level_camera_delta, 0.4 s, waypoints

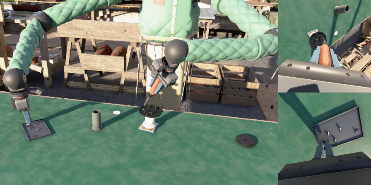R -483 641 1047, 12 99 4, 40 -1 -92, 8. L 77 449 1015, -31 87 39, -55 -50 67, 29. Base. Camera 668, 1 42 91, 100 -3 0

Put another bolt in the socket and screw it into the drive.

R500512500501504501501 L500499500500500500471 B500500500
